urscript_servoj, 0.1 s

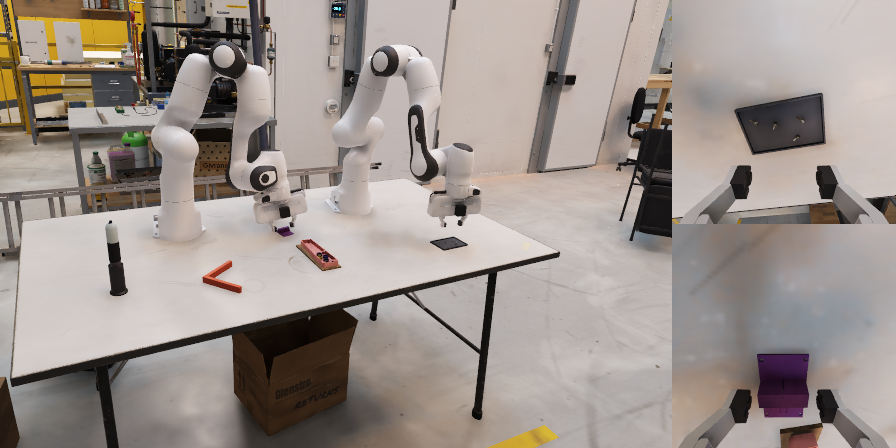R joints 96 22 -32 160 -43 -11 -70, 188 -14 30, 13 12 -98, 1 99 12, 56. L joints -18 15 -1 144 1 21 -30, 500 513 84, 0 0 -100, 17 98 0, 56. Camera 1811 -701 746, -81 45 -37, 47 88 5
servoj([1.6700, 0.3791, -0.5560, 2.7908, -0.7498, -0.1926, -1.2150]) # right
rq_move(75) # right
servoj([-0.3152, 0.2585, -0.0171, 2.5101, 0.0120, 0.3698, -0.5169]) # left
rq_move(78) # left

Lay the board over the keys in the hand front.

servoj([1.6707, 0.3953, -0.5571, 2.7858, -0.7471, -0.2055, -1.2152]) # right
